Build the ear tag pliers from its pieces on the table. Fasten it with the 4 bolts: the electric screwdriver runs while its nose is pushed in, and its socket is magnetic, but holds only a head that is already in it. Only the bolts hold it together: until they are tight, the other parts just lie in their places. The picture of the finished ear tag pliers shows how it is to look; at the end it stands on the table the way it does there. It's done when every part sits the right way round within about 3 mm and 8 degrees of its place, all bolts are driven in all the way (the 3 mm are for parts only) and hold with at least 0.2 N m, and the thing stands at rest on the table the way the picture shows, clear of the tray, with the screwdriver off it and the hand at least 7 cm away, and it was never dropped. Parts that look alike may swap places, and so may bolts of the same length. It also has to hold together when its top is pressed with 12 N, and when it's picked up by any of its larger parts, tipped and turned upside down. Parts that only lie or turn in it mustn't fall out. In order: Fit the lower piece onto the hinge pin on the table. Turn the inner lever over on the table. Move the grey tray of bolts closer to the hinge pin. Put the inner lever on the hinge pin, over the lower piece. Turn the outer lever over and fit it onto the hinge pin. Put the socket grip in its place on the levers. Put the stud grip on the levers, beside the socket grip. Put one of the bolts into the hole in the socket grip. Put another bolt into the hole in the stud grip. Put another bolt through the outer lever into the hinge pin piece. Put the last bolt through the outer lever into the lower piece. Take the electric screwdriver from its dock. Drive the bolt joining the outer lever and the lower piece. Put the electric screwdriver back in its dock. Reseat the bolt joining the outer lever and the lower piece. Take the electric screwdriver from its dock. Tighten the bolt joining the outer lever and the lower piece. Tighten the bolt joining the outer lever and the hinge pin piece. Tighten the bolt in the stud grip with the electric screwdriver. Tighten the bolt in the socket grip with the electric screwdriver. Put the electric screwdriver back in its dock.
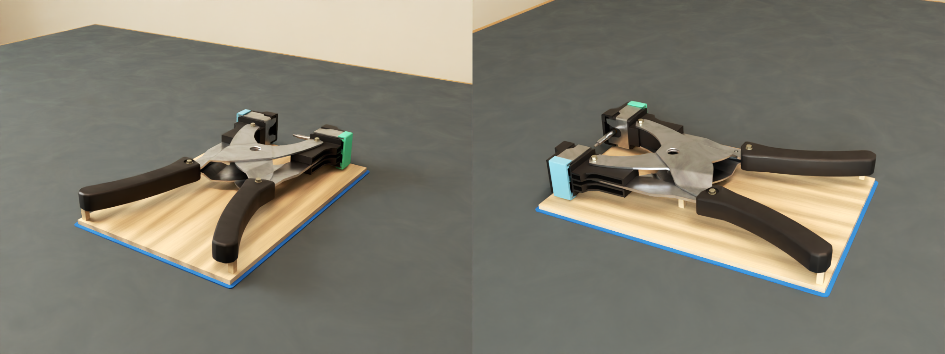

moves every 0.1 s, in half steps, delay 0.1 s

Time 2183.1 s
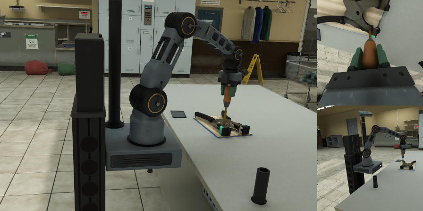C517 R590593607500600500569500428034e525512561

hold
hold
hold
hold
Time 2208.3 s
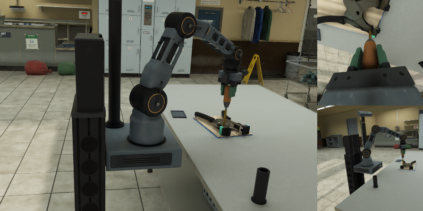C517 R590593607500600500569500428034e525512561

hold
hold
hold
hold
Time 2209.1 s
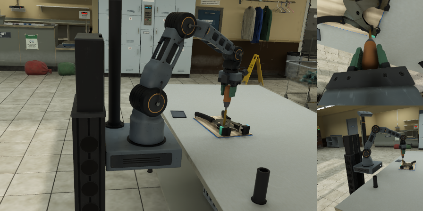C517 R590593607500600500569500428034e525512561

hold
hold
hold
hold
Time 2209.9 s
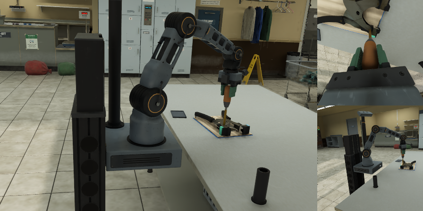C517 R590593607500600500569500428034e525512561

hold
hold
hold
hold
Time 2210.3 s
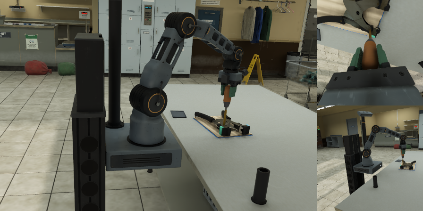C517 R590593607500600500569500428034e525512561

hold
hold
hold
hold
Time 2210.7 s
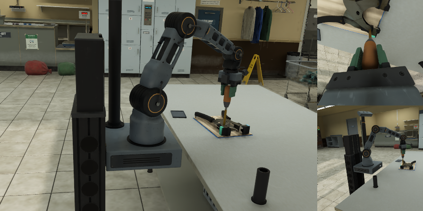C517 R590593607500600500569500428034e525512561

R502500500
hold
hold
R502500500
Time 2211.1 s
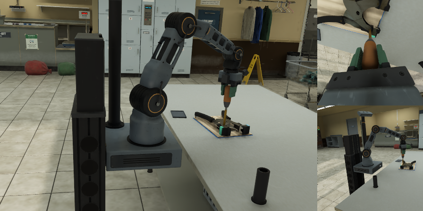C517 R590593607500600500570501428034e526512561

hold
hold
R502500500
hold
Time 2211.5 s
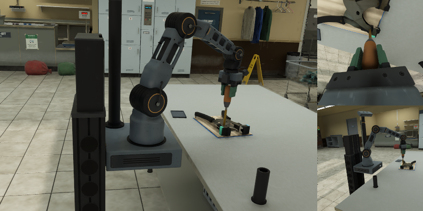C517 R590593607499600500569501428034e526512561

R504500499
hold
hold
R502502498
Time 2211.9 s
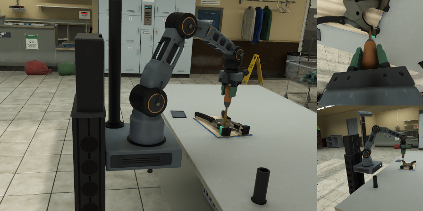C517 R590593607499600501569501428034e526512561

hold
hold
hold
hold
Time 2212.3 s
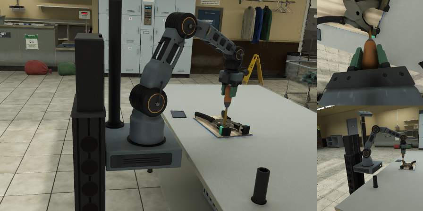C517 R590593607499600501569501428034e526512561

hold
hold
hold
hold
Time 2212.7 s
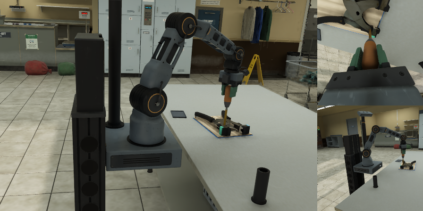C517 R590593607499600501569501428034e526512561

hold
hold
hold
hold
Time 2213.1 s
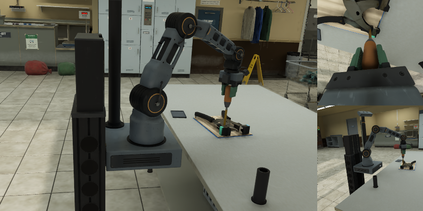C517 R590593607499600501569501428034e526512561

hold
hold
hold
hold
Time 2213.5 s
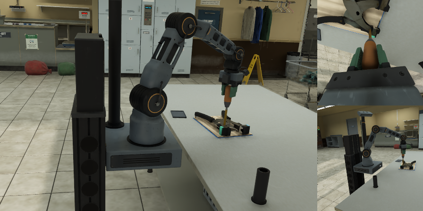C517 R590593607499600501569501428034e526512561

hold
hold
hold
hold
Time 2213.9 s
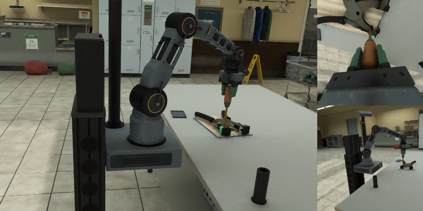C517 R590593607499600501569501428034e526512561

hold
hold
hold
hold
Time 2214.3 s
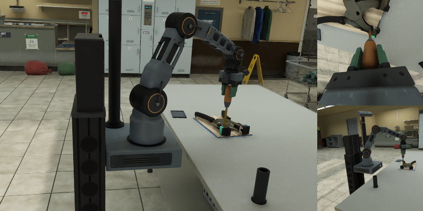C517 R590593607499600501569501428034e526512561

hold
hold
hold
hold
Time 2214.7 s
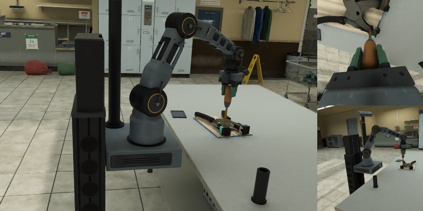C517 R590593607499600501569501428034e526512561

hold
hold
hold
hold
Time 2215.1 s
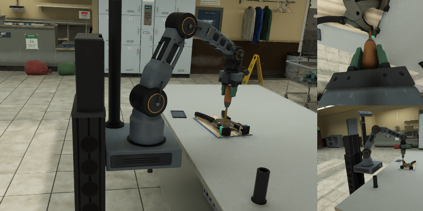C517 R590593607499600501569501428034e526512561

hold
hold
hold
hold
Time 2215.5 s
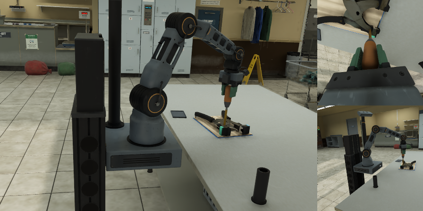C517 R590593607499600501569501428034e526512561

hold
hold
hold
hold
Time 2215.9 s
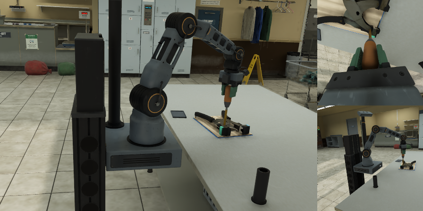C517 R590593607499600501569501428034e526512561

hold
hold
hold
hold
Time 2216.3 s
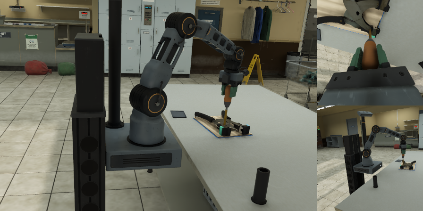C517 R590593607499600501569501428034e526512561

hold
hold
hold
hold
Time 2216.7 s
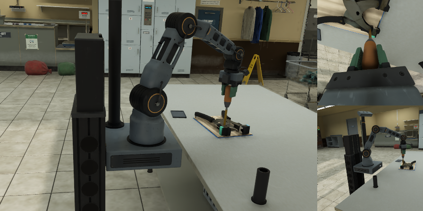C517 R590593607499600501569501428034e526512561

hold
hold
hold
hold
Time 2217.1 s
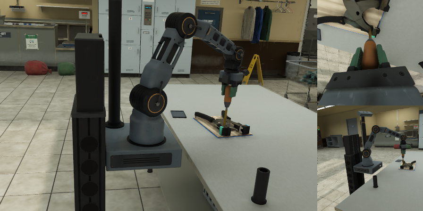C517 R590593607499600501569501428034e526512561

hold
hold
hold
hold
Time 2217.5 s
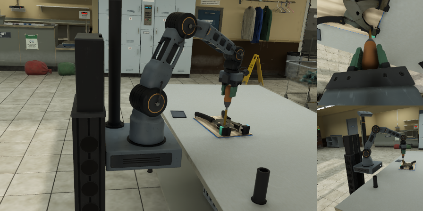C517 R590593607499600501569501428034e526512561

hold
hold
hold
hold
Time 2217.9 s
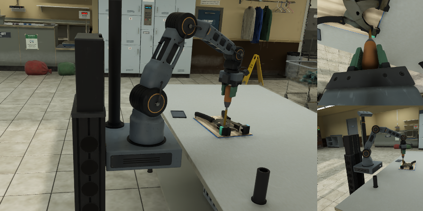C517 R590593607499600501569501428034e526512561

hold
hold
hold
hold
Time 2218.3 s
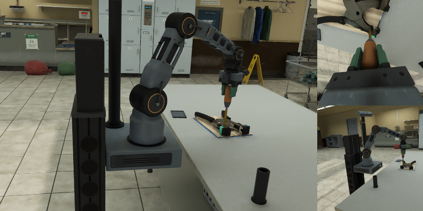C517 R590593607499600501569501428034e526512561

hold
hold
hold
hold
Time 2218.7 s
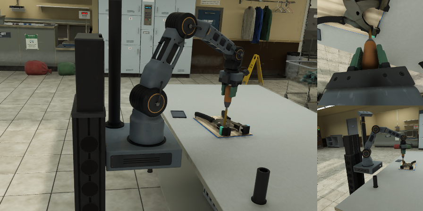C517 R590593607499600501569501428034e526512561

hold
hold
hold
hold
